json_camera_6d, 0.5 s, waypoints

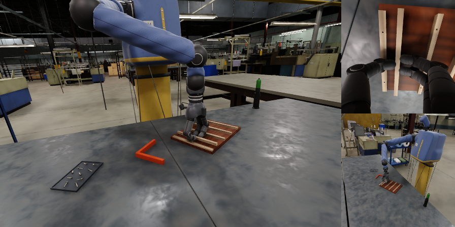R 117 114 750, 6 94 32, 68 -27 68, 7, tips 0 -17 159, 15 13 160, -15 13 160. Base. Camera 374, -6 -95 -31
{"arm": {"position": [0.117, 0.114, 0.750], "rotation": [-0.736, -0.180, 0.653, 0.675, -0.274, 0.685], "gripper": 0.007, "thumb": [0.000, -0.017, 0.159], "index": [0.015, 0.013, 0.160], "middle": [-0.015, 0.013, 0.160]}, "base": [0.000, 0.000, 0.000]}

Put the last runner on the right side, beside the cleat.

{"arm": {"position": [0.117, 0.121, 0.752], "rotation": [-0.735, -0.182, 0.653, 0.677, -0.246, 0.694], "gripper": 0.000, "thumb": [0.000, -0.014, 0.157], "index": [0.015, 0.011, 0.160], "middle": [-0.015, 0.010, 0.159]}, "base": [0.000, 0.000, 0.000]}
